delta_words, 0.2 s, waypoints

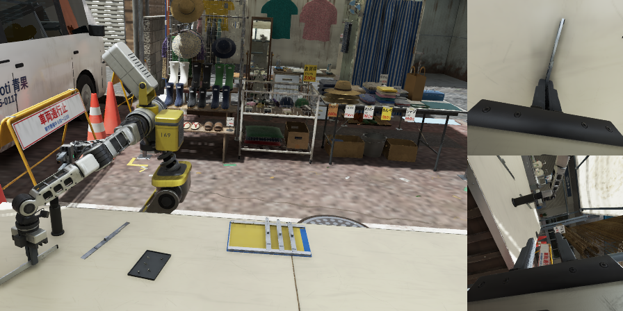R -749 696 1676, 6 -1 -100, -2 -100 0, 40. L -635 826 1136, 0 100 0, 90 0 -43, 4. Base. Camera 1608, 2 34 94, 100 -5 0

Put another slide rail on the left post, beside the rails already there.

R right 0 L right 6 up 20 away 2 tipaway 0 close 4 B500500500
